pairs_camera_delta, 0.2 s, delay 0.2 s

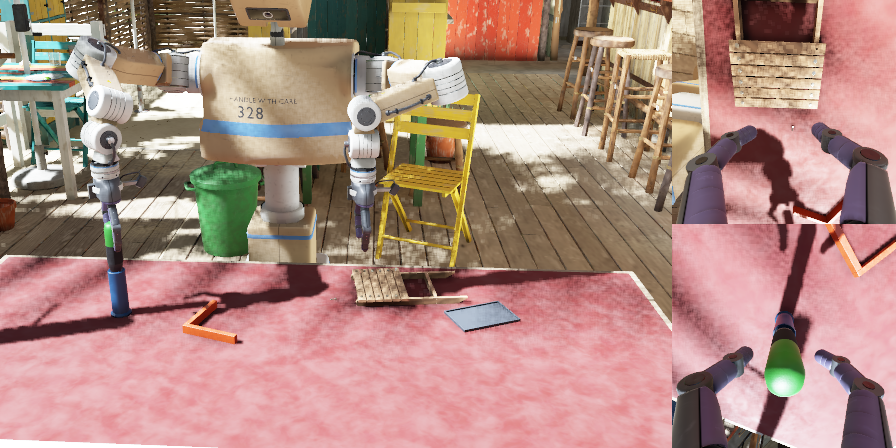R -502 32 1622, -1 93 38, 45 34 -82, 67, tips 0 -42 146, 0 42 147. L 62 35 1727, 0 93 37, 14 37 -92, 59, tips 0 38 146, 0 -38 147. Base. Camera 828, 0 -93 -37

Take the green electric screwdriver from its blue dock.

R: position x=+0 y=+34 z=+13 rotation rx=-0.3 ry=+0.1 rz=+0.0 grip=-57 thumb thumb_x=+0 thumb_y=+18 thumb_z=-3 index index_x=+0 index_y=-22 index_z=-5 | L: position x=+0 y=+0 z=+0 rotation rx=+0.0 ry=+0.0 rz=+0.1 grip=+1 thumb thumb_x=+0 thumb_y=+0 thumb_z=+0 index index_x=+0 index_y=-1 index_z=+0 | base forward=+0 left=+0 turn_left=+0.0
